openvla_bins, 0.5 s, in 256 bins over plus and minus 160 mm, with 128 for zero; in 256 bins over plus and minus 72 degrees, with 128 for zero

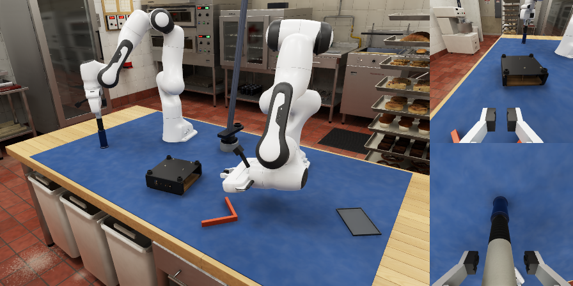R -634 -158 1689, 5 91 41, -26 -38 89, 55. L 39 110 1117, -87 -1 49, 46 -37 81, 13. Camera 717, -3 -91 -40

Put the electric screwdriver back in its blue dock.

127 104 116 128 128 128 175 128 128 128 128 128 128 42
